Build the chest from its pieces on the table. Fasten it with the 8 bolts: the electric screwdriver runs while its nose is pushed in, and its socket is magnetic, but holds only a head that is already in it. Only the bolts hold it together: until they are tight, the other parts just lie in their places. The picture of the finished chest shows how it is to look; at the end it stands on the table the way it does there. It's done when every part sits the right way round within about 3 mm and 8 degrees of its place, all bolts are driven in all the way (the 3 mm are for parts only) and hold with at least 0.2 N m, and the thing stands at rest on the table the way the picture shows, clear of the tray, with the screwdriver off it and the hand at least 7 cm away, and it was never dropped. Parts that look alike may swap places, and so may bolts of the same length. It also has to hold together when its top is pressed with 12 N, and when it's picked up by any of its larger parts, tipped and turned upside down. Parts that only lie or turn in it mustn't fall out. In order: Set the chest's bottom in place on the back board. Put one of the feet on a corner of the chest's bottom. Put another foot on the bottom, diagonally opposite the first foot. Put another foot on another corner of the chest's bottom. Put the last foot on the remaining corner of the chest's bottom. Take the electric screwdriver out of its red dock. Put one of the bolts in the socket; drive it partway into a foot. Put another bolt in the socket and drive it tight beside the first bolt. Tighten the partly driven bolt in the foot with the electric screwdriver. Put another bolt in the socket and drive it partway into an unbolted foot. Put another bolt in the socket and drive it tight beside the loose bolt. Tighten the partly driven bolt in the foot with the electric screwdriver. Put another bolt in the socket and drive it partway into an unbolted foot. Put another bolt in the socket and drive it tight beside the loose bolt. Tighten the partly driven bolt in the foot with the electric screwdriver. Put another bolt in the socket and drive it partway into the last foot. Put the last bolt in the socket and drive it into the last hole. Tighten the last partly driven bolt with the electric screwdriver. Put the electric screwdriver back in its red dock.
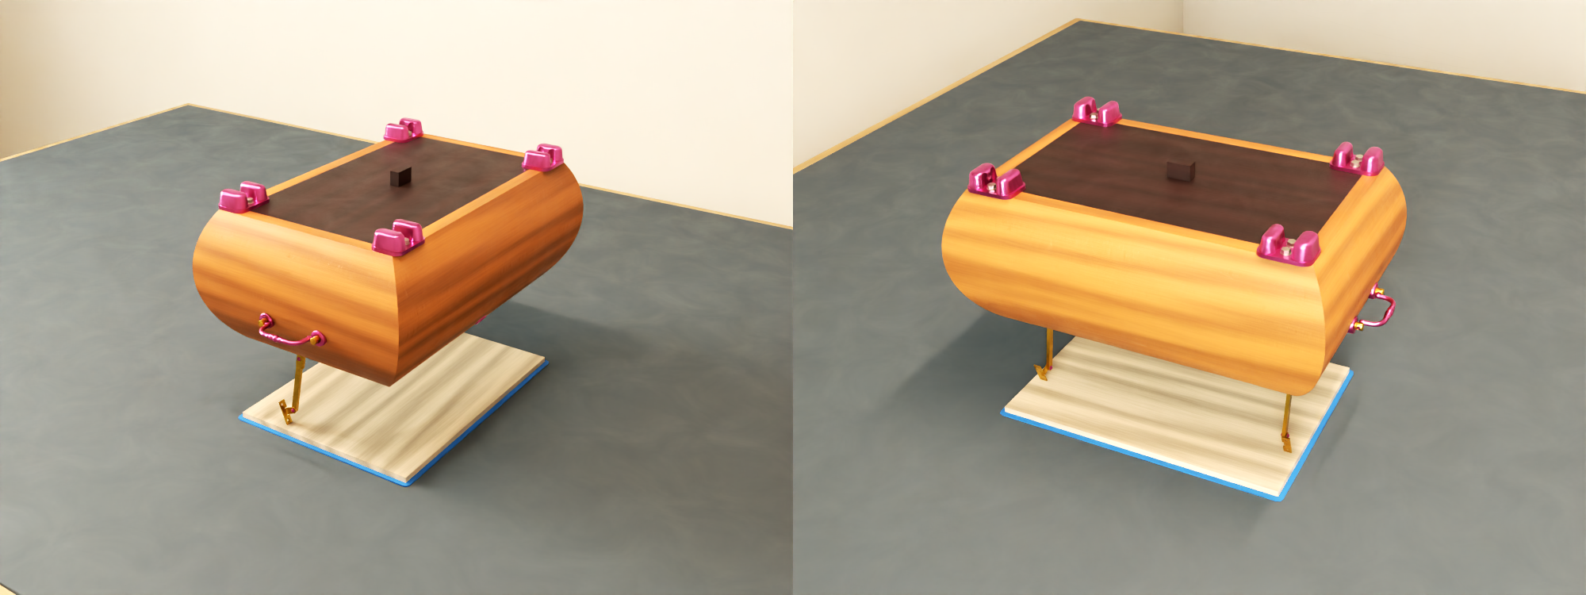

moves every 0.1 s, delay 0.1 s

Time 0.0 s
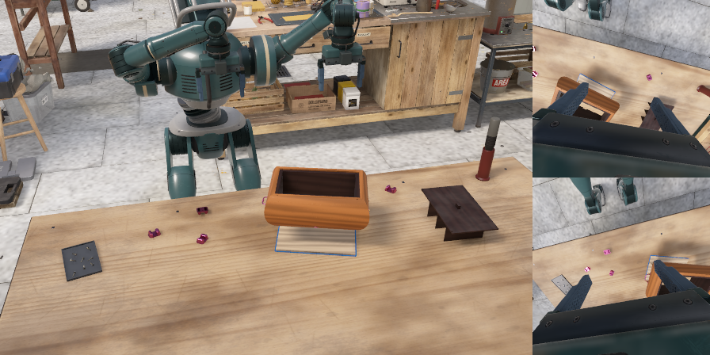C531 R463653617500600500598500518110e393626626 L552653632499600501598501520110e556611706

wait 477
R500498500 L500498500
R500492500e500492500 L500492500e500492500
R500483500e500482500 L500483500e500482500
R500476500e500475499 L500475500e501475500
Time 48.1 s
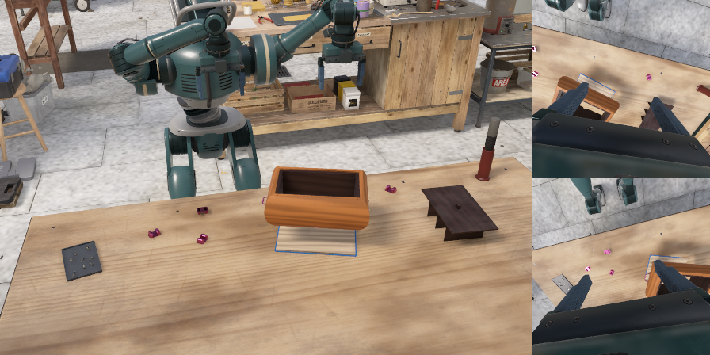C531 R463650617500600500598500518110e393625626 L552650631499600501598501520110e556610706

R500473500e500472499 L500473500e501472500
R500471500e500471499 L500472500e501470500
R500473500e499473498 L500474500e502471500
R500479500e499478497 L500479500e503476500
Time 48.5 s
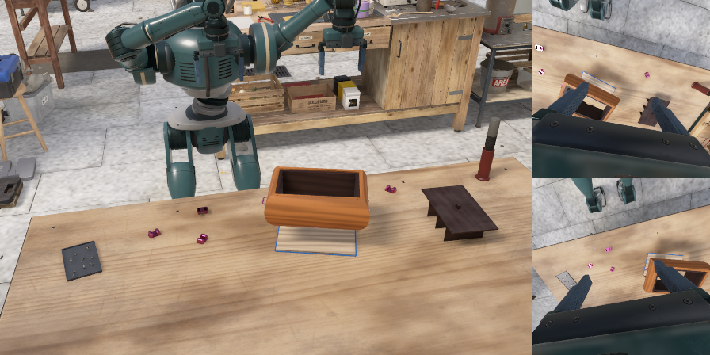C531 R463638617500600500598500518110e393613627 L552639631499600501598501520110e555599706

R500488500 L500487500e504484500
hold
hold
R500500500
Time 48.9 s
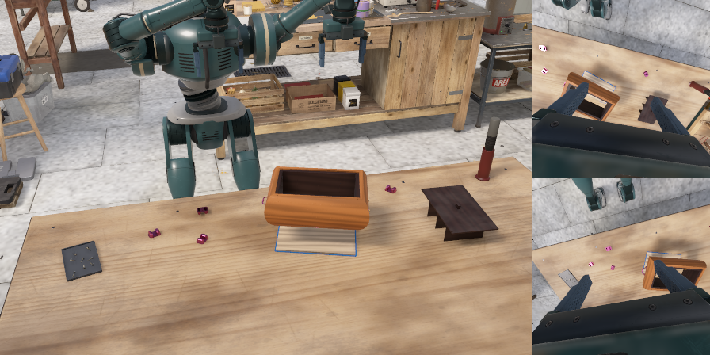C531 R463634617500600500598500518110e393607626 L552634632499600501598501520110e556592706

hold
hold
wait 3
B500502499
B501506497
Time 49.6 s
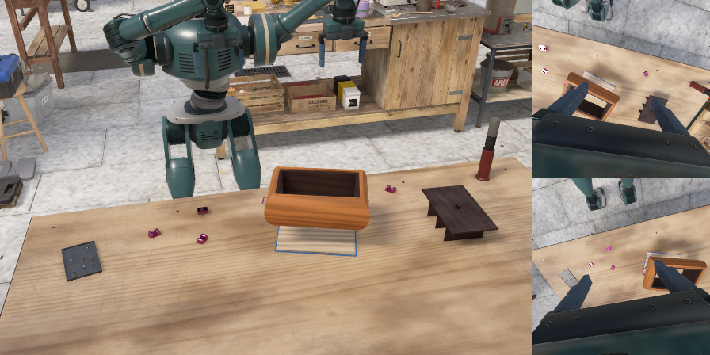C531 R463634617500600500598500518110e393607626 L552634632499600501598501520110e556593706

B503510494
B504515491
B505520488
B506524486
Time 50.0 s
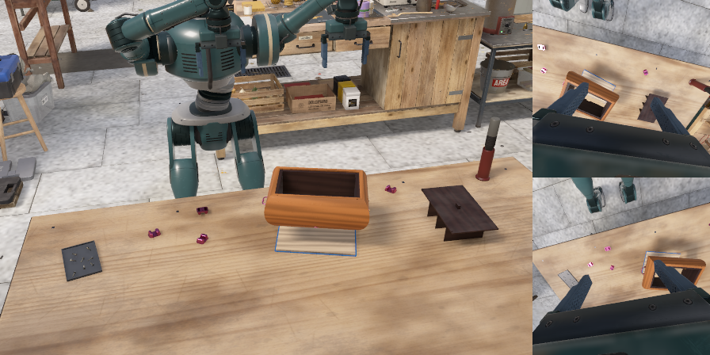C531 R465634617500600500599500516110e395607626 L554634629499600501598500518110e560592704

B507528484
B508531482
B509534480
B510535479
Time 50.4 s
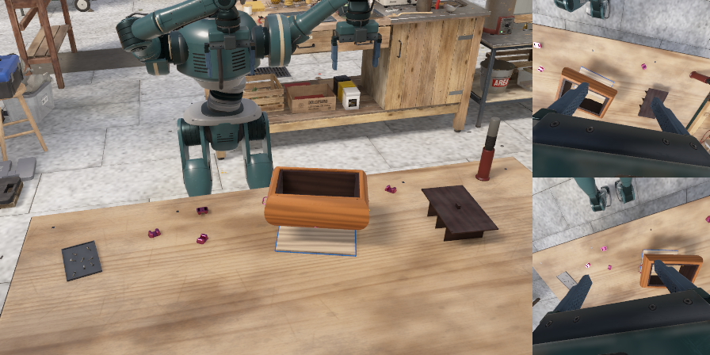C531 R472634615500600500599500511110e403607628 L562634623499600501599500514110e571592697

B510537478
B510538477
B510538477
B510538478
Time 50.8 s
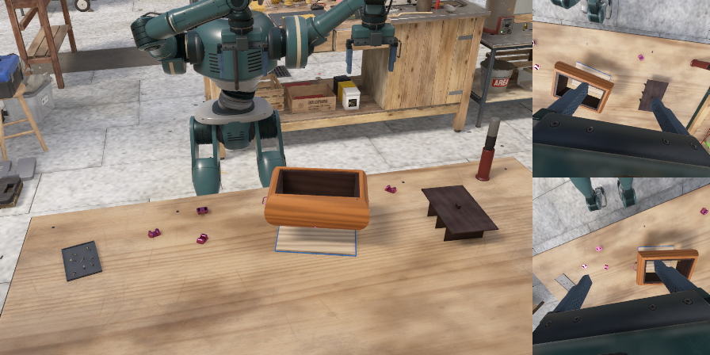C531 R482634611500600500600500505110e413607629 L572634614499600501600500507110e585592687

B509537478
B509535479
B509533480
B508530482
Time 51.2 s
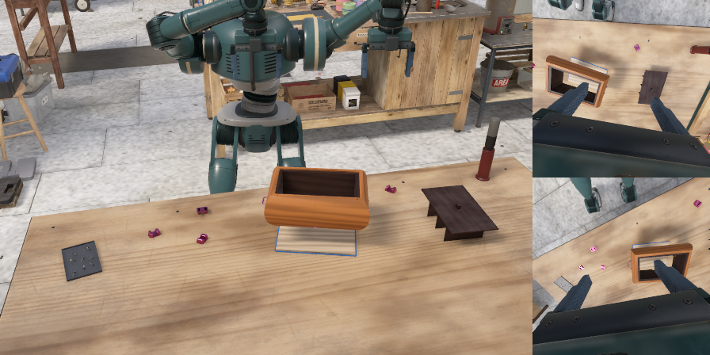C531 R491634608500600500600500498110e424607629 L581634605499600501600501501110e599593677

B507527484
B506523487
B505519489
B503514491
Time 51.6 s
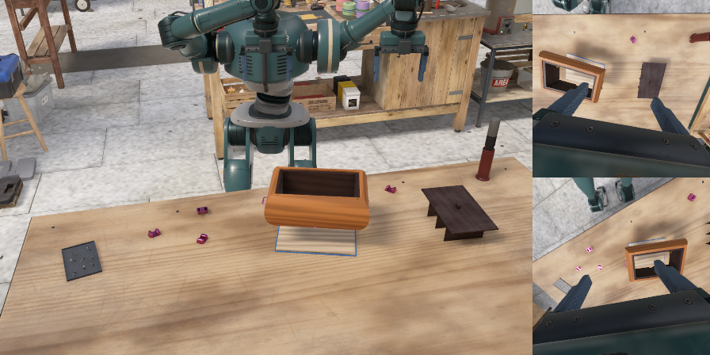C531 R498634604500600499600500494110e431607629 L587634597499600501600501496110e609593668

B502510494
hold
hold
hold
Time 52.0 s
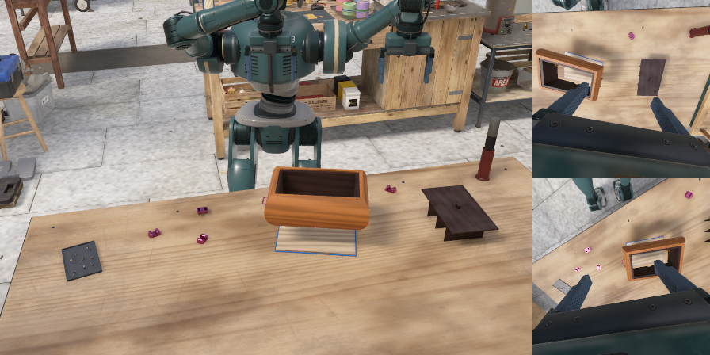C531 R500634603500600500600500492110e434607629 L590634594499600501600501494110e612593665

hold
hold
hold
hold
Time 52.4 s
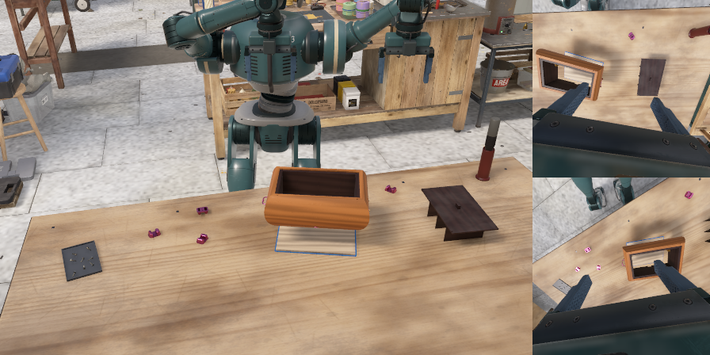C531 R500634603500600499600500492110e434607629 L589634594500600501600501494110e612593665

hold
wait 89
L501500500
L504499500500499500500
L510499501499497500500
